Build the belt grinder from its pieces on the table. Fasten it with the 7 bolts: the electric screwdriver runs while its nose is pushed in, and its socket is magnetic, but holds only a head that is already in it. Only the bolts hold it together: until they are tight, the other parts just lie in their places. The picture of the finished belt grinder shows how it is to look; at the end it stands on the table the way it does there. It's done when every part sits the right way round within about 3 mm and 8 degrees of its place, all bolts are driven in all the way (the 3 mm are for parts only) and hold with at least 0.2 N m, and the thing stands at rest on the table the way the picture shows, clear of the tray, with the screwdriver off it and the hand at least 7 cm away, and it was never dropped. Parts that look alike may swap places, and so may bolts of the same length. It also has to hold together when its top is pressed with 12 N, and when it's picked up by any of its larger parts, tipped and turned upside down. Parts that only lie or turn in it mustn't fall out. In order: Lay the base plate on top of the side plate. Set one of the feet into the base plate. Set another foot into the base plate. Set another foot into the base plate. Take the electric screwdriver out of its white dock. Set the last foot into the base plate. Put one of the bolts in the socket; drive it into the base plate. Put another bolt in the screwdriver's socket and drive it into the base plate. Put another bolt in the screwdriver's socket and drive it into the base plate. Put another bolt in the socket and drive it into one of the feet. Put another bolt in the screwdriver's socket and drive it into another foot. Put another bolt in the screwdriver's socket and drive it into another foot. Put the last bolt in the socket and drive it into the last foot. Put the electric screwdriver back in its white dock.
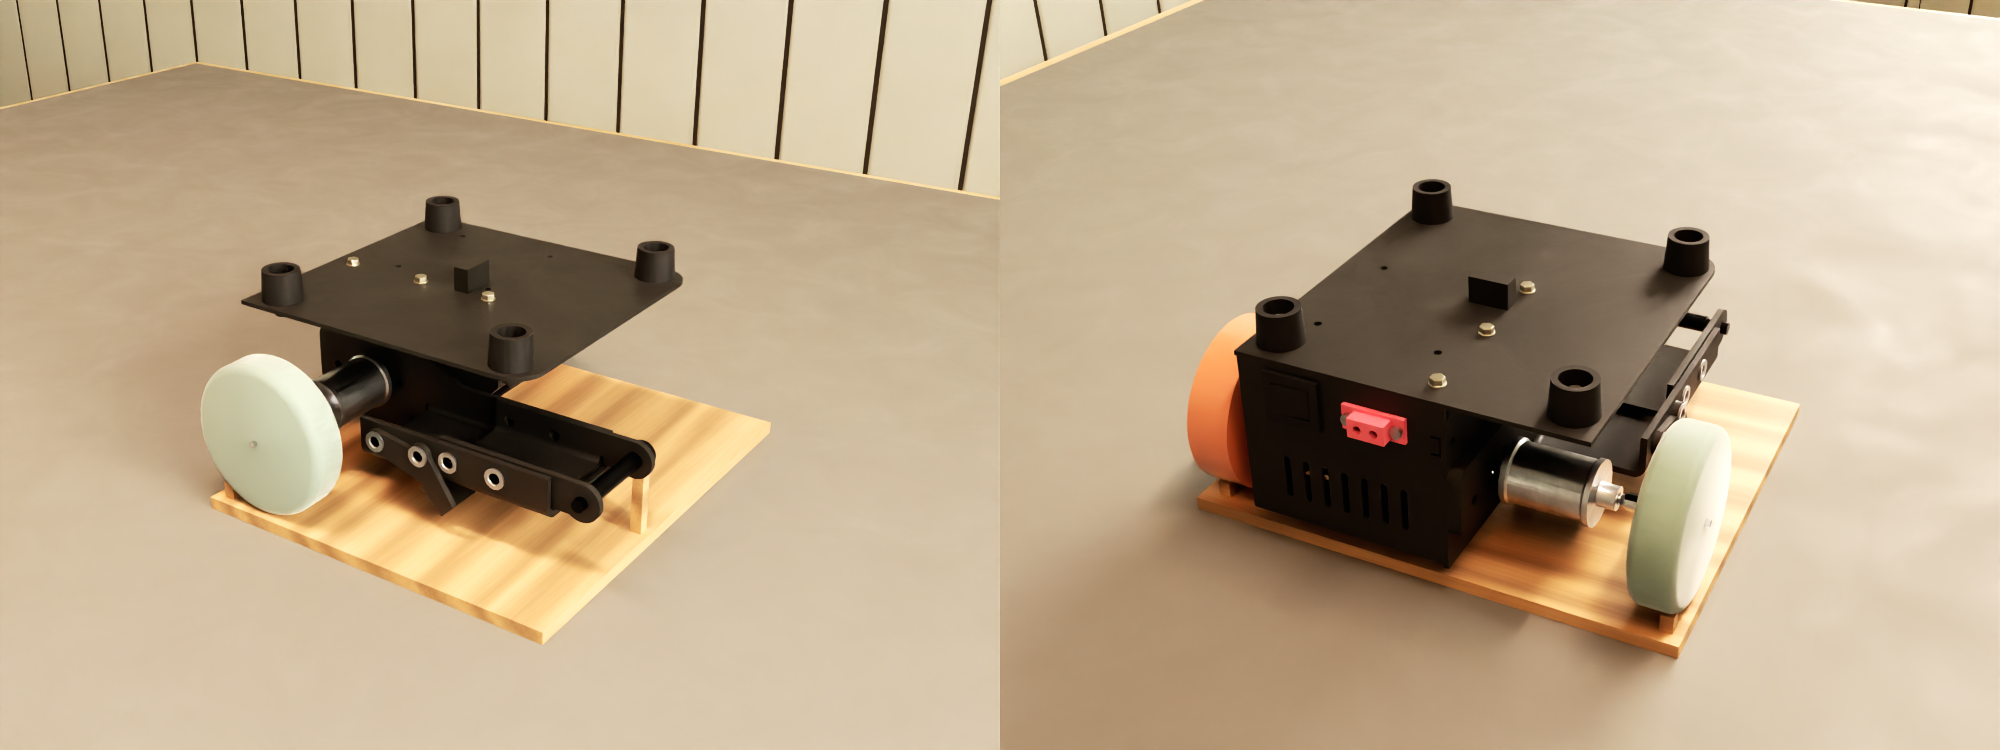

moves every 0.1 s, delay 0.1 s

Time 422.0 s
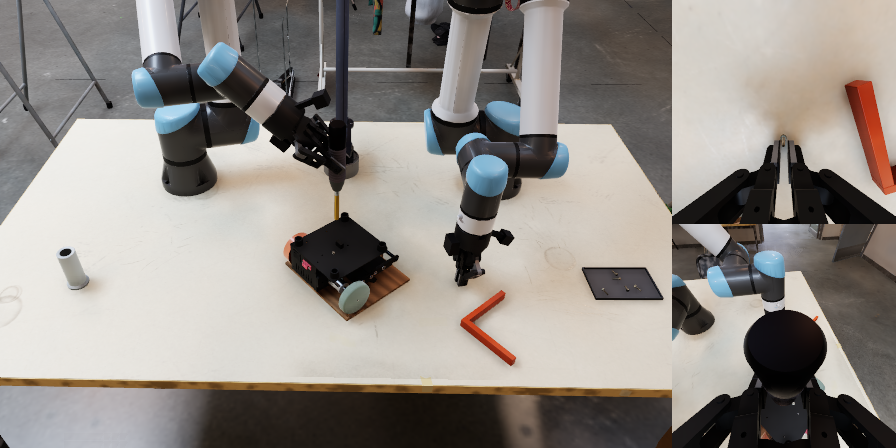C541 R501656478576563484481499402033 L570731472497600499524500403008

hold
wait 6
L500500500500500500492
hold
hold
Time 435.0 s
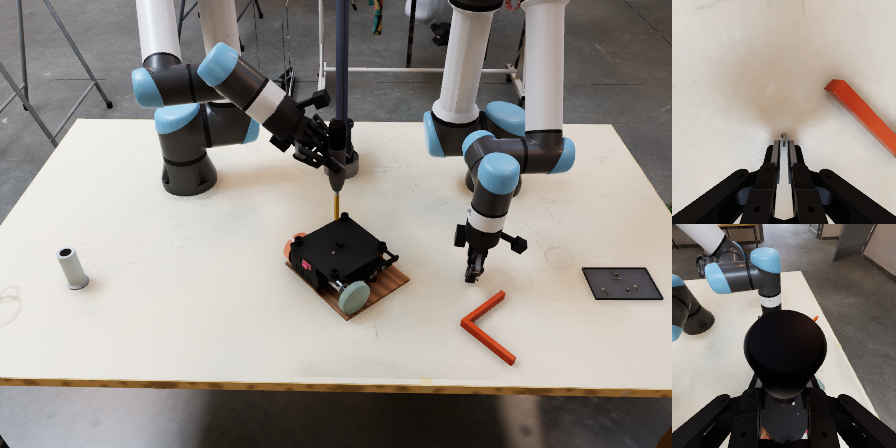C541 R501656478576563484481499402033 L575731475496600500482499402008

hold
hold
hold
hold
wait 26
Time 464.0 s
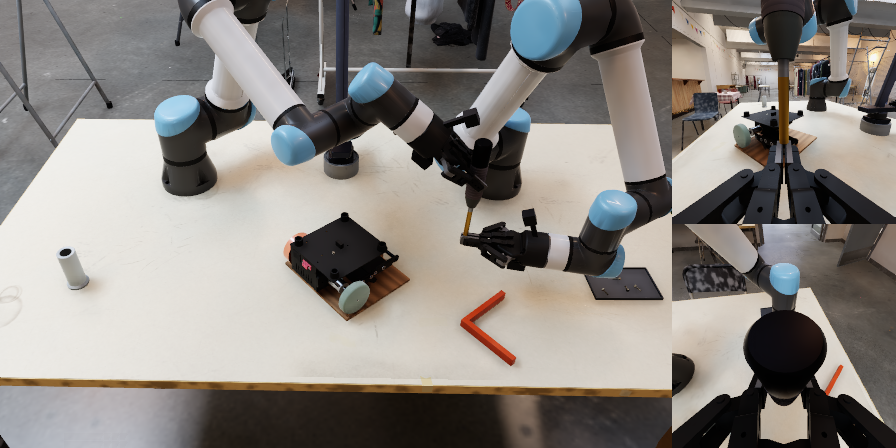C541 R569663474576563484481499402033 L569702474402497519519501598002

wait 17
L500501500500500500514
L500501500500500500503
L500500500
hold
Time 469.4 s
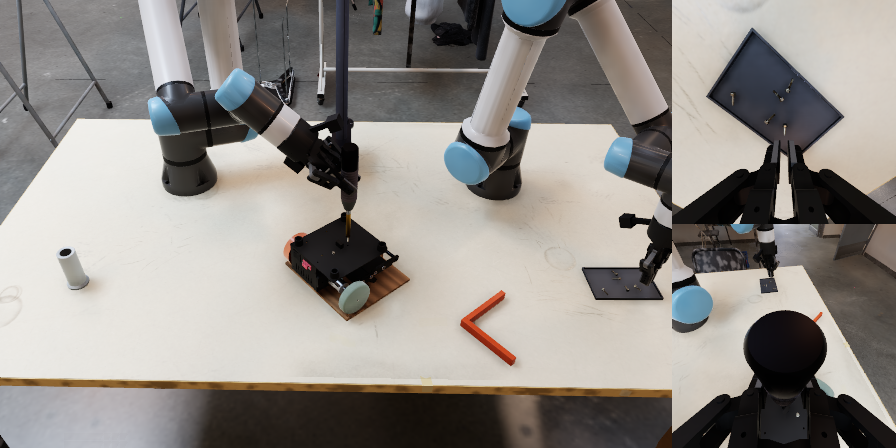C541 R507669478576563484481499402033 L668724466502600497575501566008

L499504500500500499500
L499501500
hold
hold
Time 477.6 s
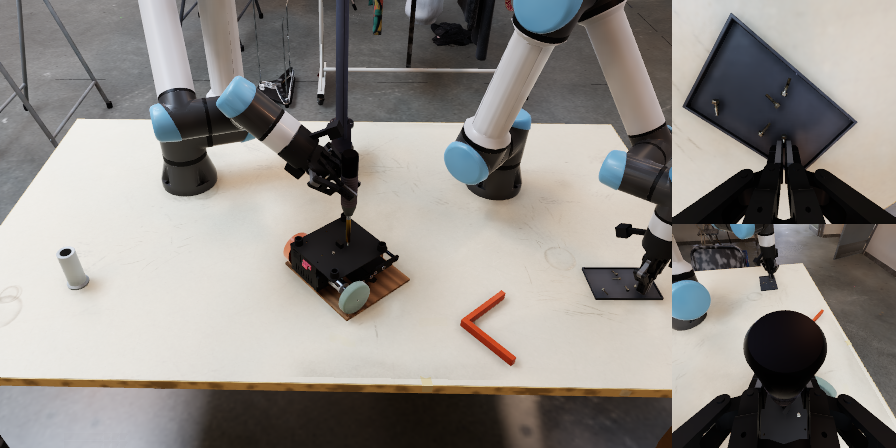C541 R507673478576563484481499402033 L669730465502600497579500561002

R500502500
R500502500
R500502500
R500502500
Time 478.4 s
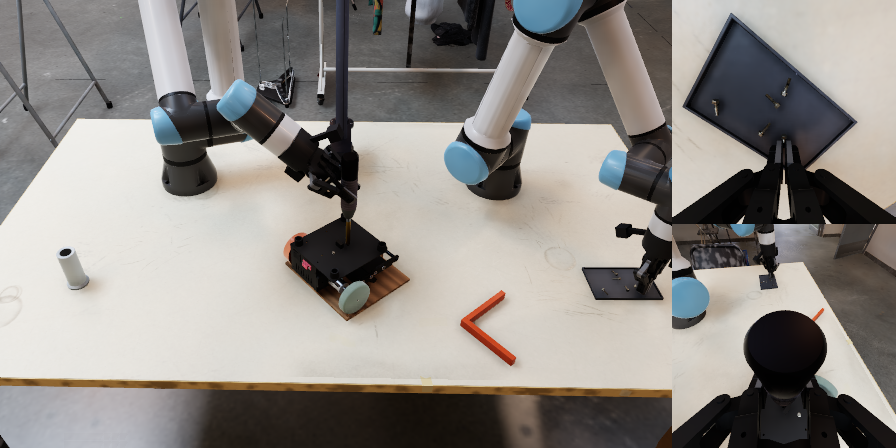C541 R507674478576563484481499402033 L669730465502600497579500561002

hold
hold
R500503499
R500504500
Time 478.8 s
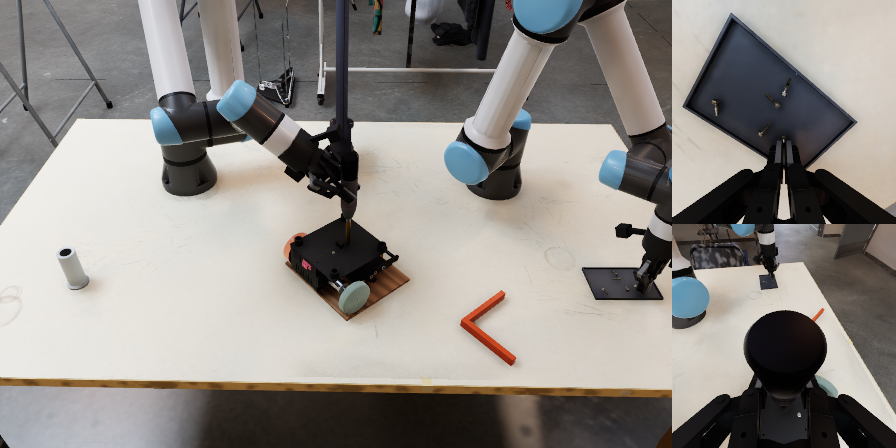C541 R507674478576563484481499402033 L669730465502600497579500561002

hold
hold
hold
R500504499
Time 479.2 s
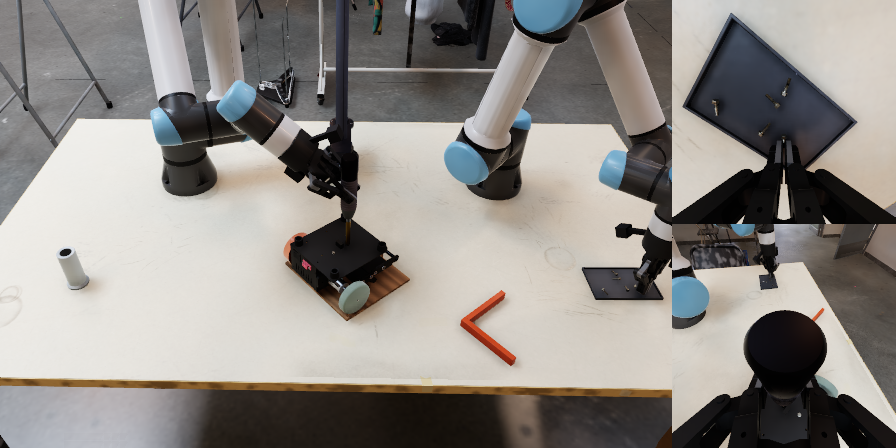C541 R507674478576563484481499402033 L669730465502600497579500561002

hold
hold
hold
hold
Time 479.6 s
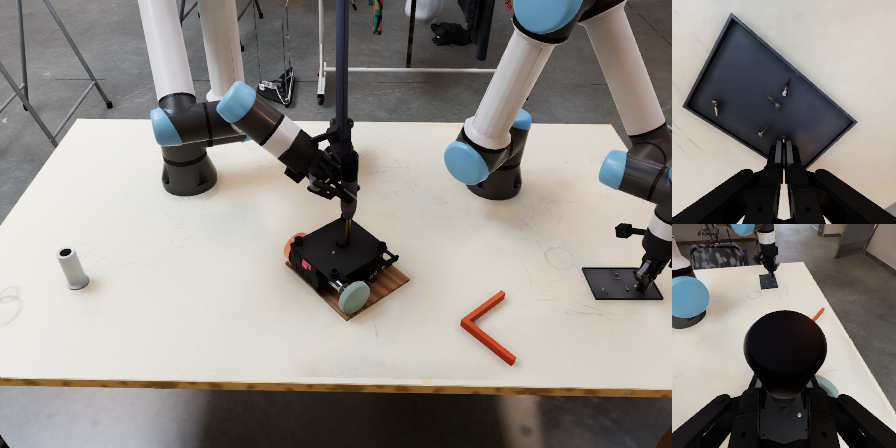C541 R507675478576563485481499402033 L669730465502600497579500561002

hold
R500504500
hold
hold
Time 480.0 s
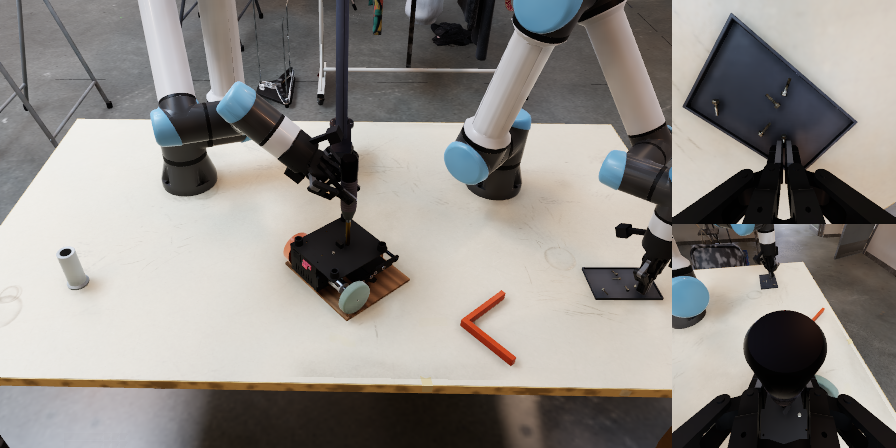C541 R507675478576563485481499402033 L669730465502600497579500561002

hold
hold
hold
hold
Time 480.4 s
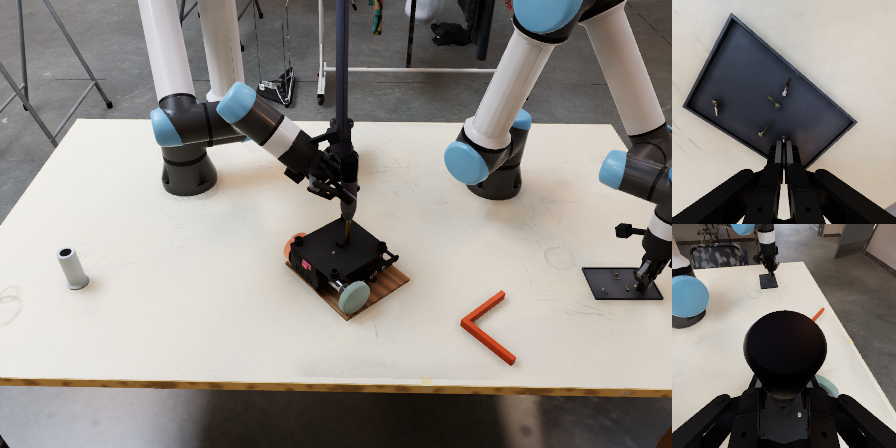C541 R507675478576563485481499402033 L669730465502600497579500561002

R500504500
hold
hold
hold
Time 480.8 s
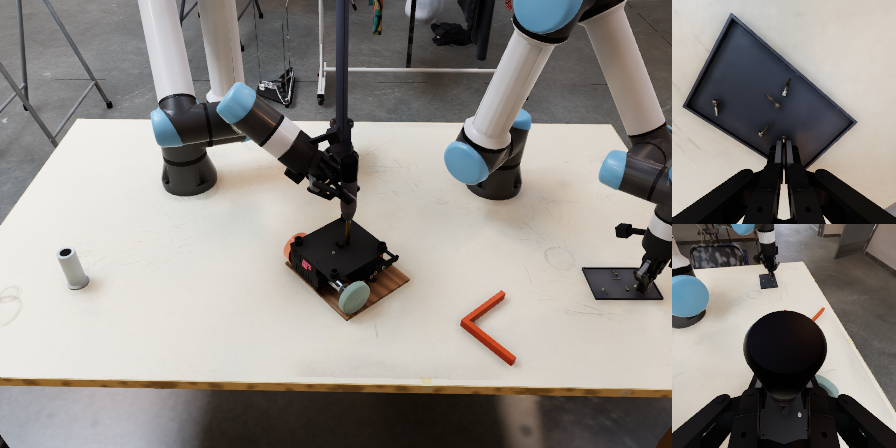C541 R507675478576563485481499402033 L669730465502600497579500561002

hold
hold
hold
R501504499
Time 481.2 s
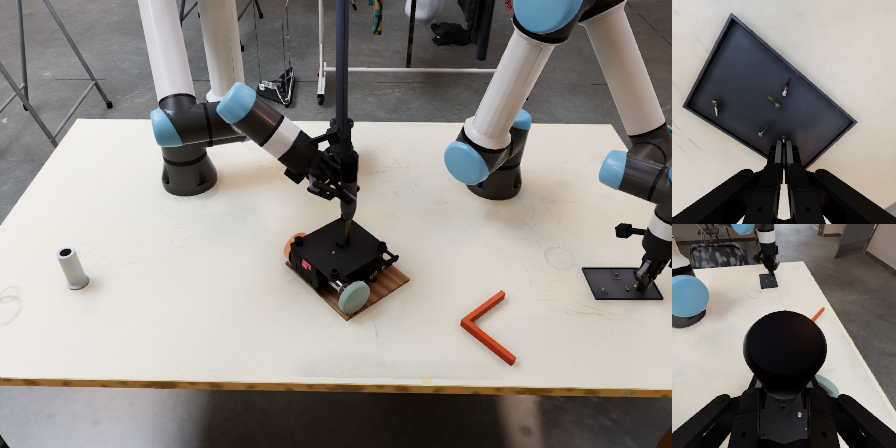C541 R507675478576563485481499402033 L669730465502600497579500561002

hold
hold
hold
R500503500
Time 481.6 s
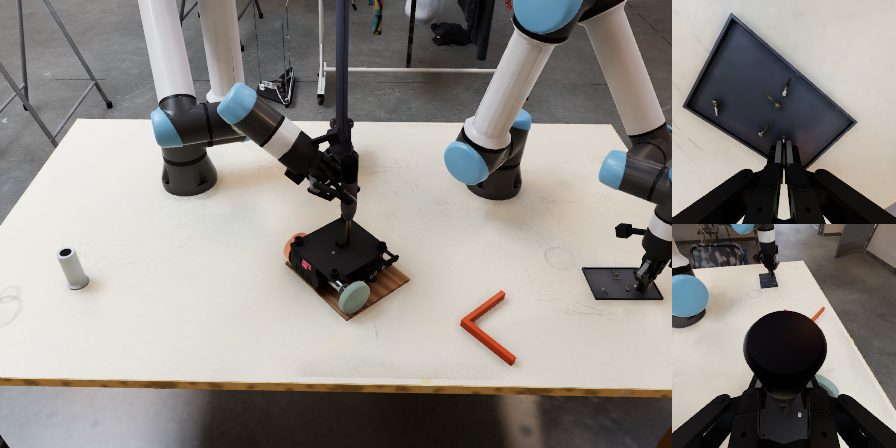C541 R507676478576563485481500402033 L669730465502600497579500561002

hold
hold
hold
R500504500
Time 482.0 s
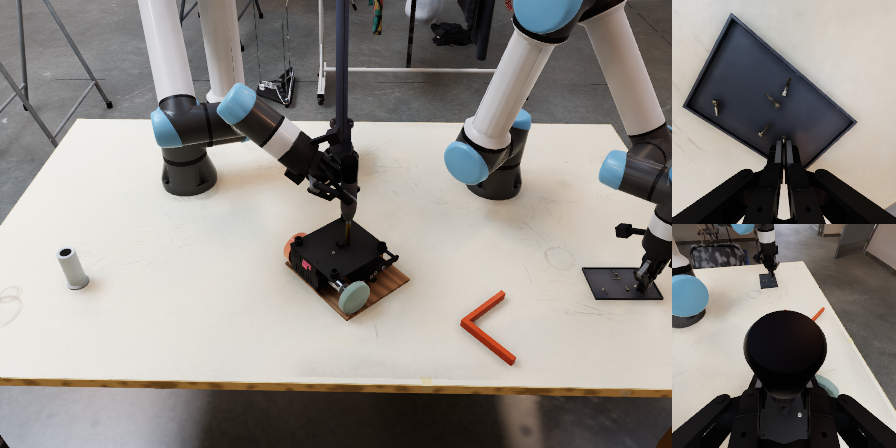C541 R507676478576563485481499402033 L669730465502600497579500561002

hold
hold
hold
hold
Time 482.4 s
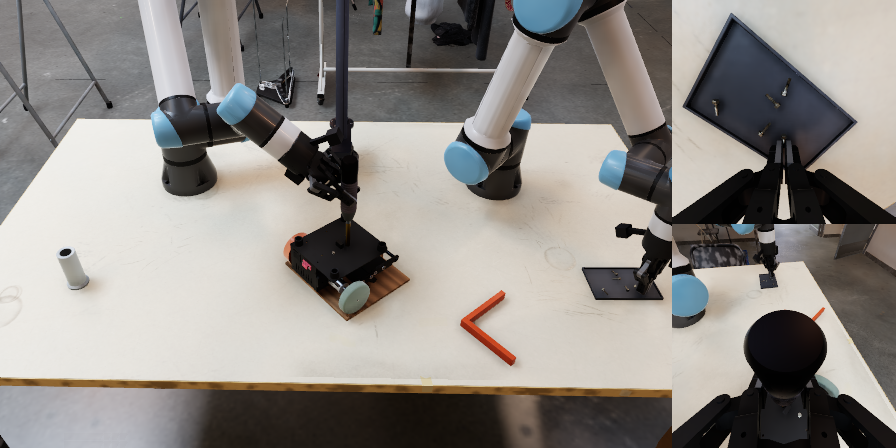C541 R507676478576563485481499402033 L669730465502600497579500561002

hold
hold
hold
hold
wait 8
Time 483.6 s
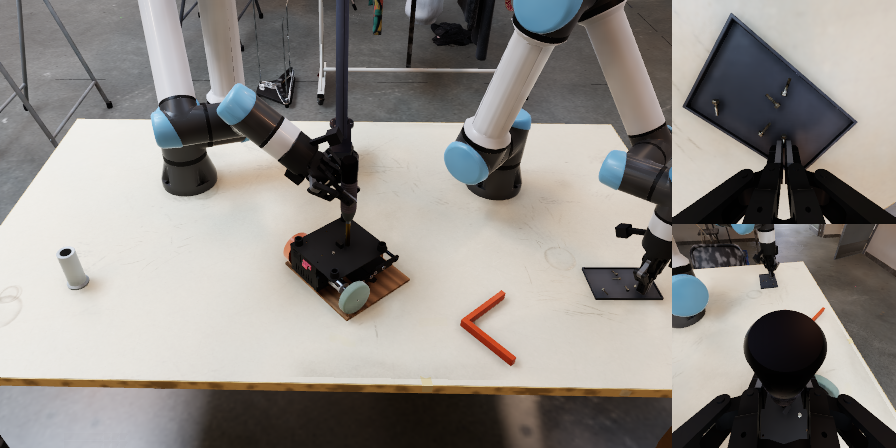C541 R507676478576563484481499402033 L669730465502600497579500561002

hold
hold
hold
hold
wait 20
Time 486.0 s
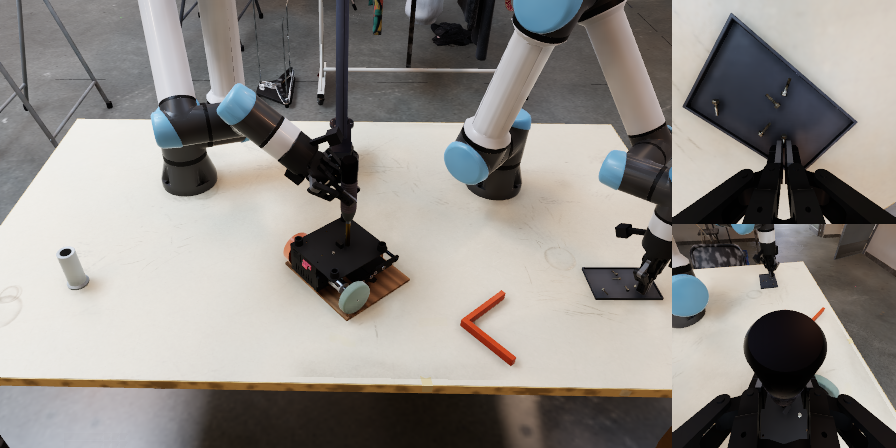C541 R507676478576563484481499402033 L669730465502600497579500561002

hold
hold
hold
hold
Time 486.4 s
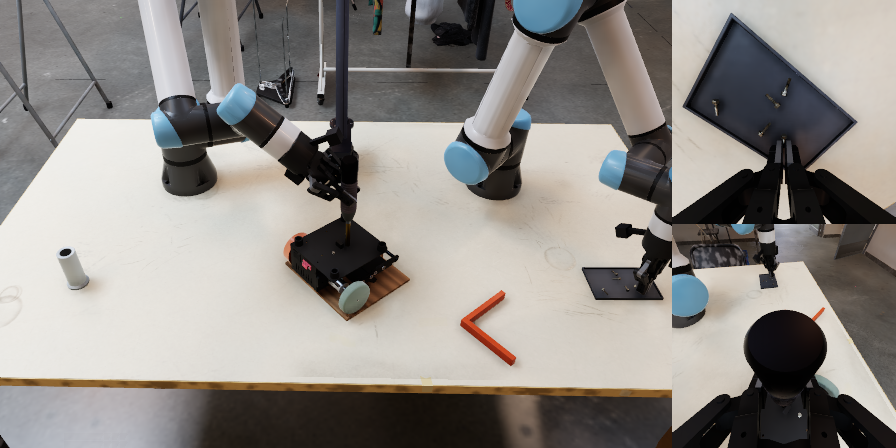C541 R507676478576563484481499402033 L669730465502600497579500561002

hold
hold
hold
hold
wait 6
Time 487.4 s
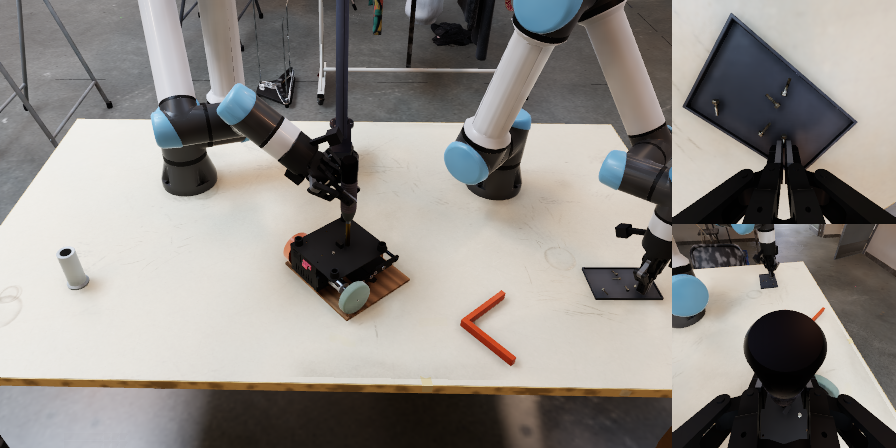C541 R507676478576563484481499402033 L669730465502600497579500561002

hold
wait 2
R500502499 L500499500
R500500500 L500495500
R500496500 L498489500500500501500
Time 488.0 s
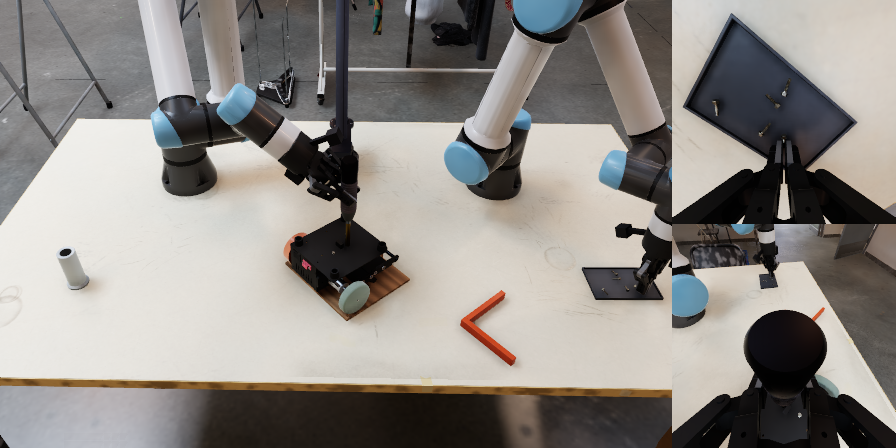C541 R507676478576563485481499402033 L669730466502600497579500561002

R501492500 L494484500501499503500
R504487500 L487481501502497507500
R510480499 L475483501503494512500
R517479499 L466487502504493517500
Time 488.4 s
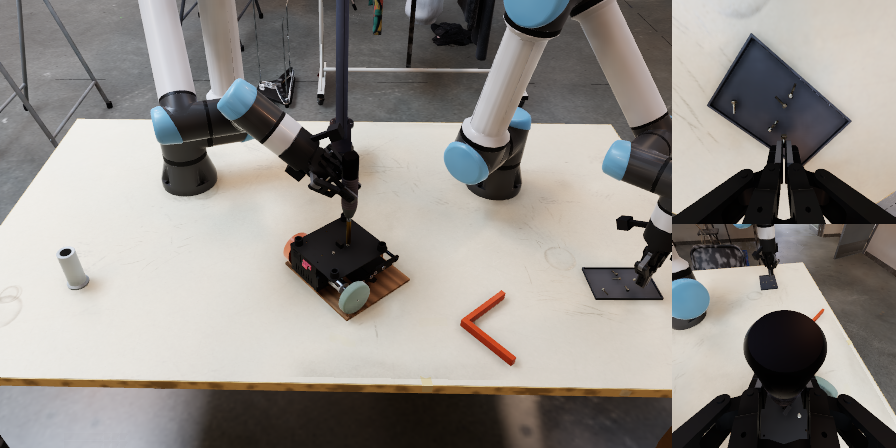C541 R508673478576563485481499402033 L666724466497600498578503563002

R527478498 L460491503506492521500
R534479497 L458492503507491522500
R537482498 L457492503508491523500
R539486498 L457492503509491523500
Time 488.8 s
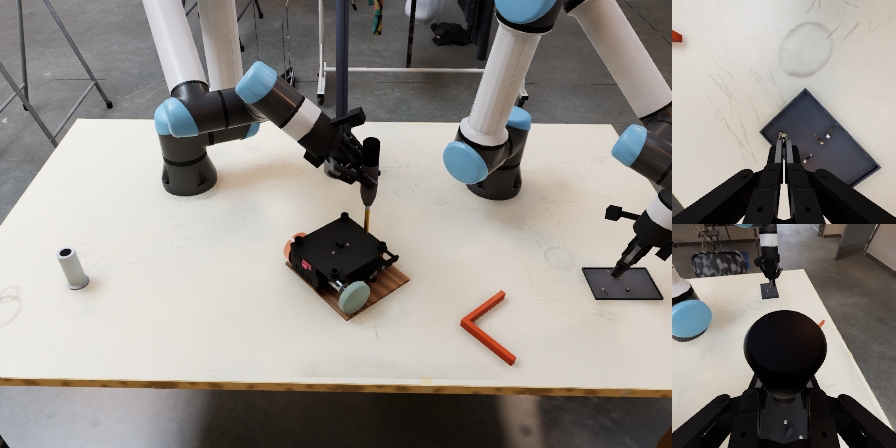C541 R519664477576563485481500402033 L649720467471596504566517573002

R542491498 L458493503509491523500
R543495497 L458493503510492522500
R543497497 L458492503510493522500
R543497497 L458491503511493522500
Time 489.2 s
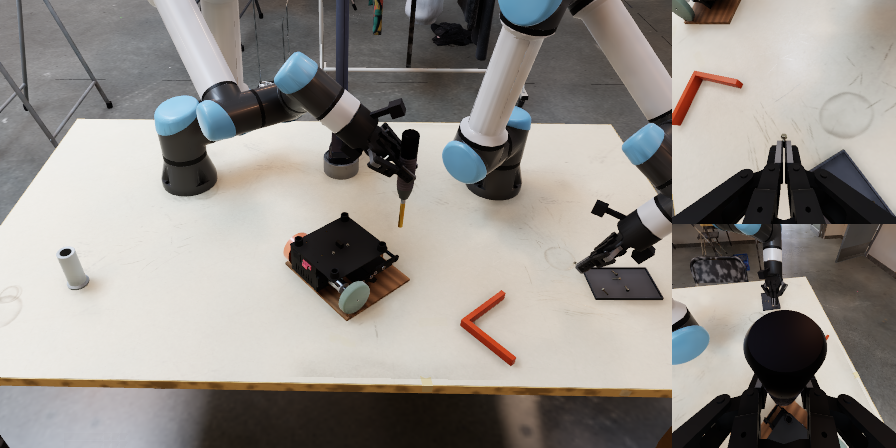C541 R537660476576564485481500402033 L630716468442581510549525583002

R544495497 L459490503512493522500
R543493496 L459490503512494522500
R540491497 L458491503512495522500
R533492498 L458491503513495521500
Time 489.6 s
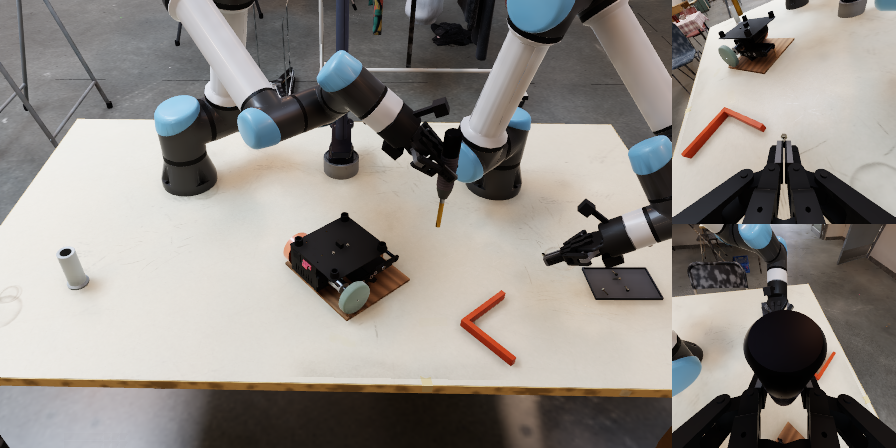C541 R557658475576564485481499402033 L612712470419557515533523591002

R523495498 L458491503514496521500
R513498499 L458491503514497521500
R505501500 L460491503514498521500
R501503500 L461491503513498520500
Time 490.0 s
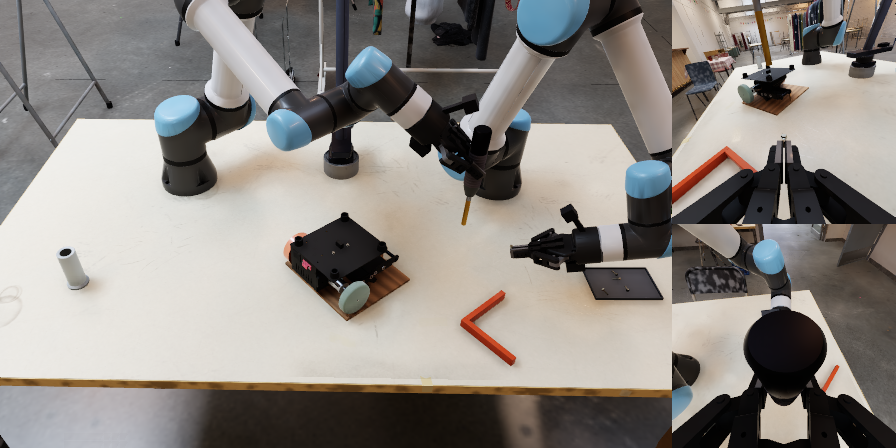C541 R568656474576563485481499402033 L593708471405527519523513597002

R500504500 L463492503511498517500
R500503500 L466492504508499512500
L470493504505500507500
R499500500 L475494504502500504500
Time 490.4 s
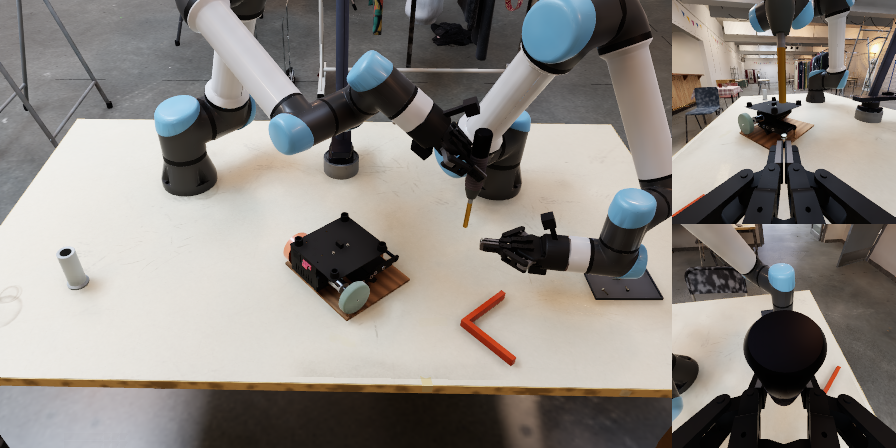C541 R568658474576563484480499402033 L577704472402500519519502598002

L482496503
R500500500 L490498502
L496499501
R500499500
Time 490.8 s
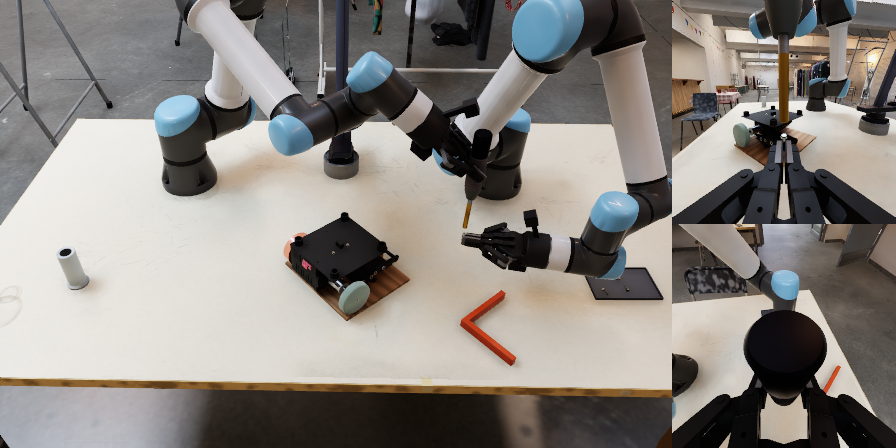C541 R568658474576563484480499402033 L569702474402497519519501598002

hold
L500500500500500500509
hold
hold
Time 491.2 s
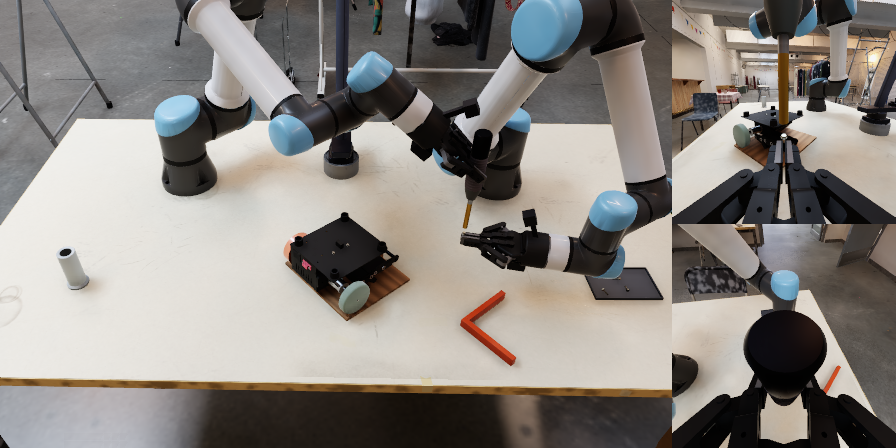C541 R568658474576563484480499402033 L569702474402497519519501598005

hold
hold
hold
hold
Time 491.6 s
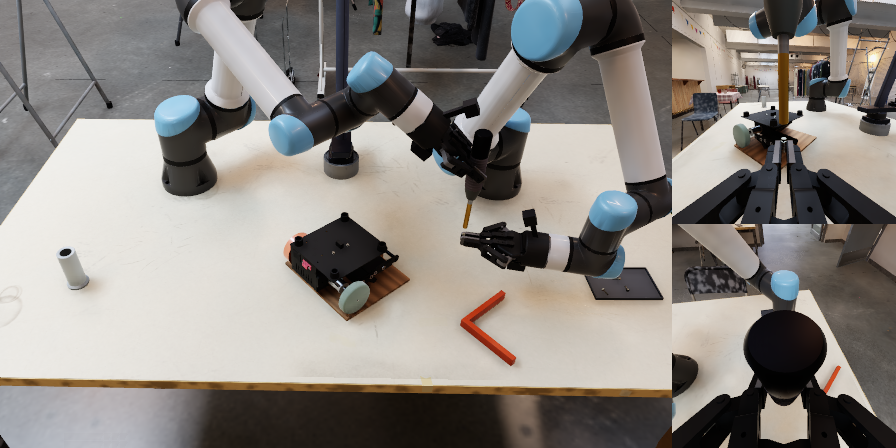C541 R568658474576563484480499402033 L569702474402497519519501598004

hold
hold
hold
hold
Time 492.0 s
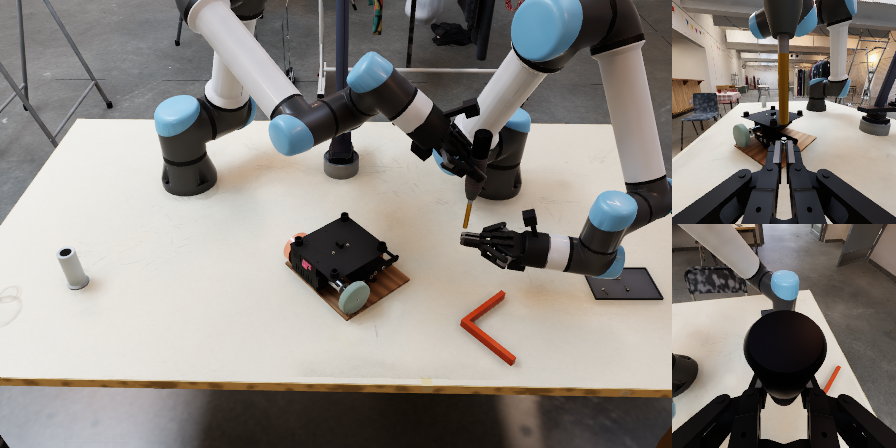C541 R568658474576563484480499402033 L569702474402497519519501598005

hold
hold
hold
hold
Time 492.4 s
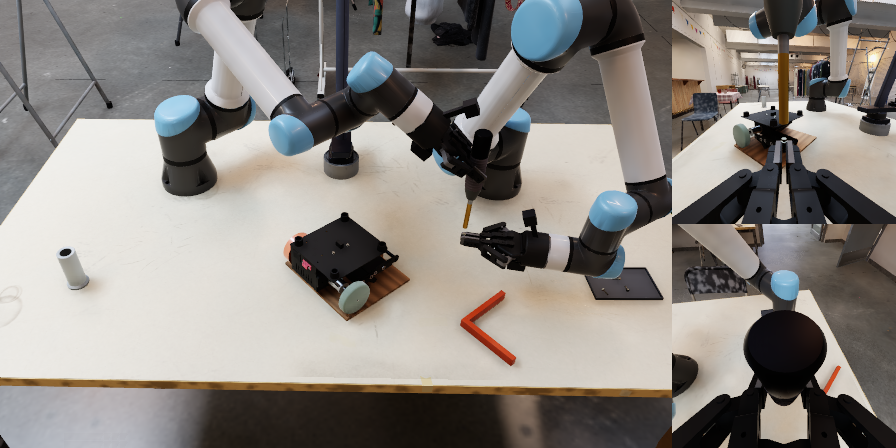C541 R568658474576563484480499402033 L569702474402497519519501598005

hold
hold
hold
hold
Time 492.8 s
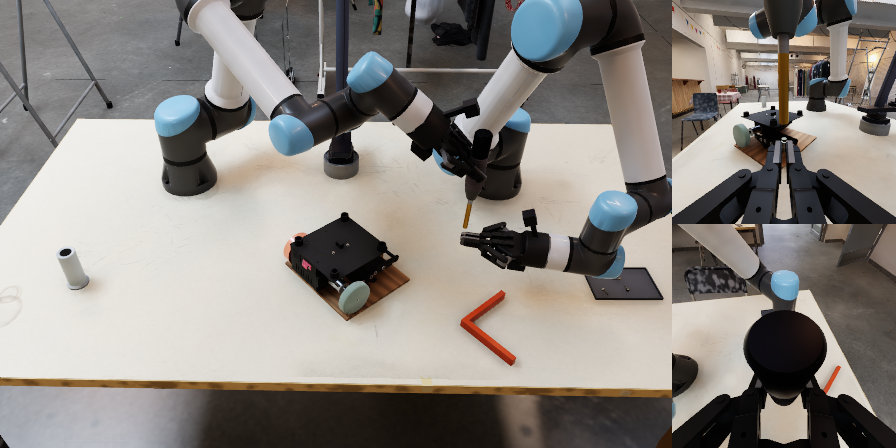C541 R568658474576563484480499402033 L569702474402497519519501598005

hold
hold
hold
hold
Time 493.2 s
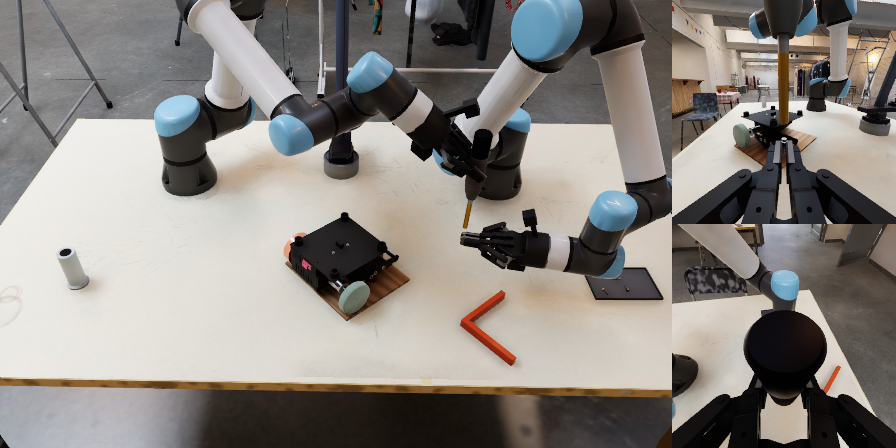C541 R568658474576563484480499402033 L569702474402497519519501598004

hold
hold
hold
hold
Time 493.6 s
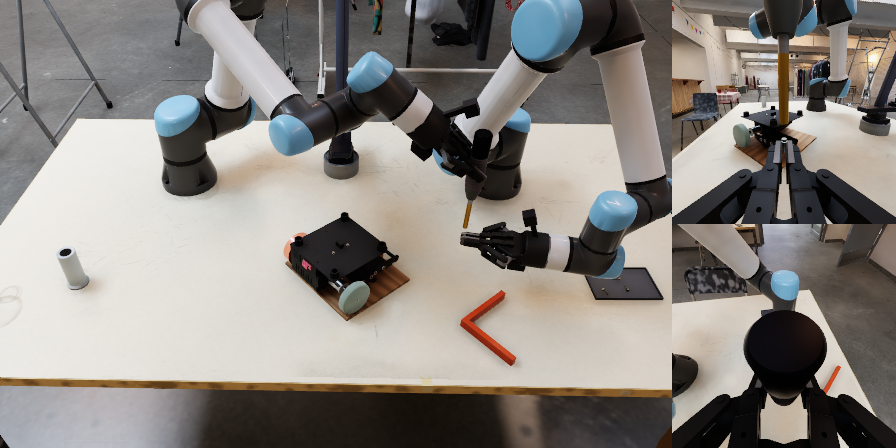C541 R568658474576563484480499402033 L569702474402497519519501598005

hold
hold
hold
hold
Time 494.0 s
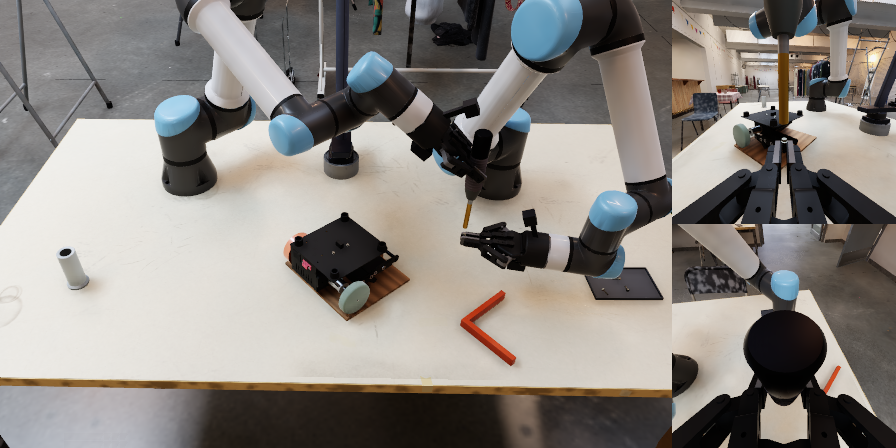C541 R568658474576563484480499402033 L569702474402497519519501598005

hold
hold
hold
hold
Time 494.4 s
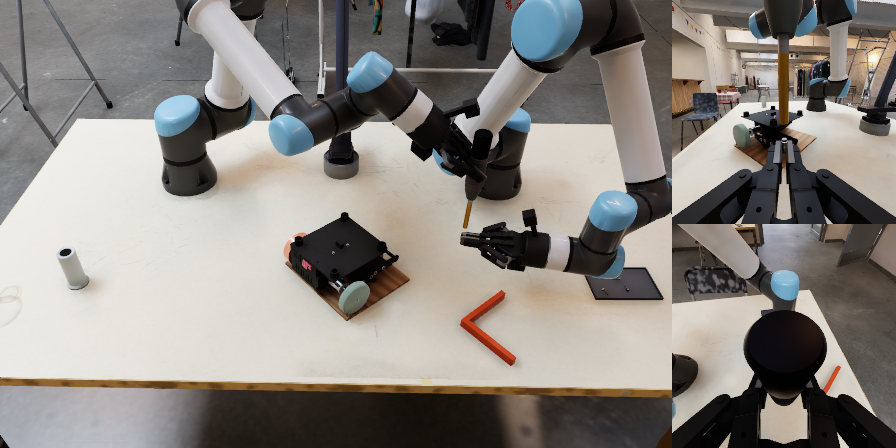C541 R568658474576563484480499402033 L569702474402497519519501598004

hold
hold
hold
hold
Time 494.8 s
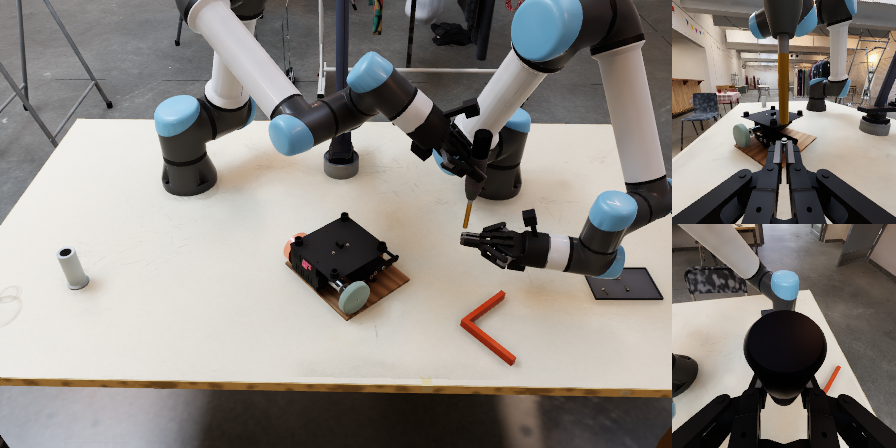C541 R568658474576563484480499402033 L569702474402497519519501598005

hold
hold
hold
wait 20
R500501500
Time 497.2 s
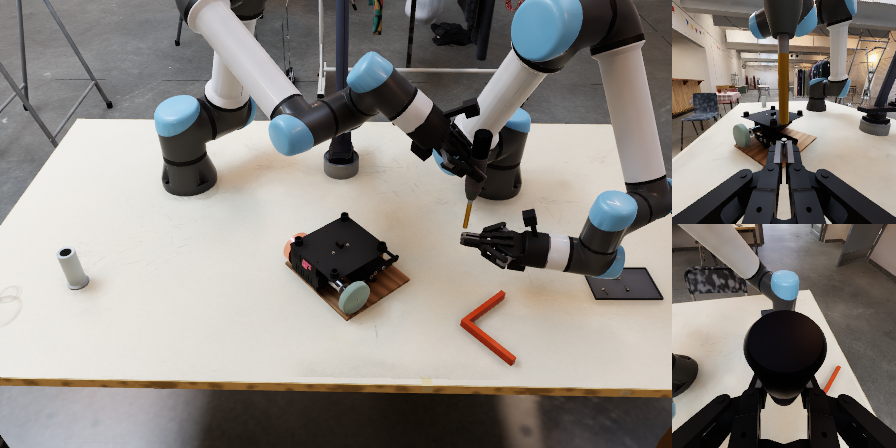C541 R568658474576563484480499402033 L569702474402497519519501598004

R500504500
R501507500
R501507501
R500506501
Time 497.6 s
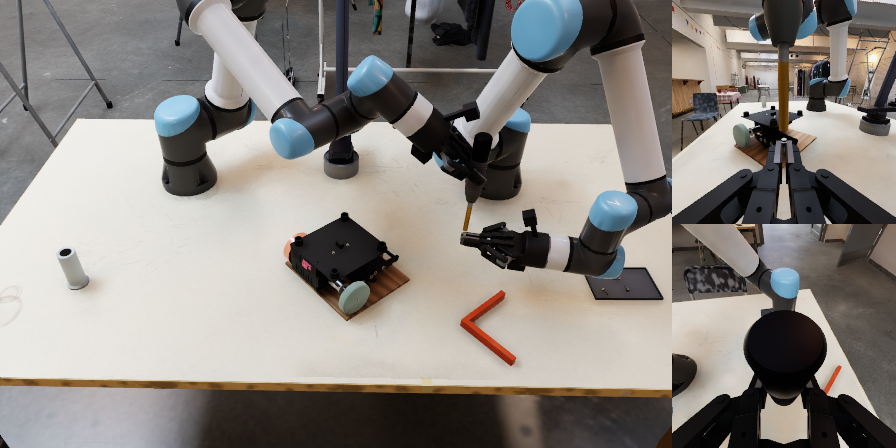C541 R568661474576563484480499402033 L569702474402497519519501598004

R500504500
R500502499
R500501500
hold
